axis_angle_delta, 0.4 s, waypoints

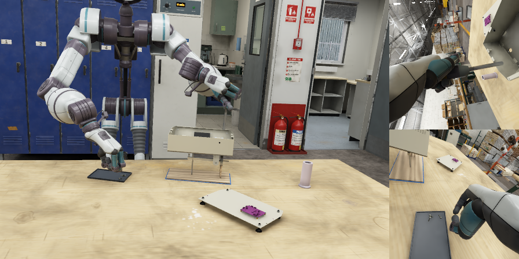R 860 -30 46, -7 9 -99, 75 66 1, 0, tips 24 46 133, 27 70 135, 9 54 93. L 765 480 327, -1 91 -42, -99 -7 -12, 0, tips 85 -118 98, 31 -43 87, 7 -47 77. Base. Camera 2123 27 532, -95 19 -24, 18 98 6

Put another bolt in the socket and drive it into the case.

right position: 0.0 0.0 0.0; thumb: 0.0 0.0 0.0; index: 0.0 0.0 0.0; middle: 0.0 0.0 0.0
left position: 0.2 -0.1 1.4; rotation: -0.94 -0.05 0.33 0.3; thumb: -0.2 0.0 0.1; index: 0.1 0.0 -0.5; middle: 0.0 -0.3 -0.5
base: 0.0 0.0 0.0
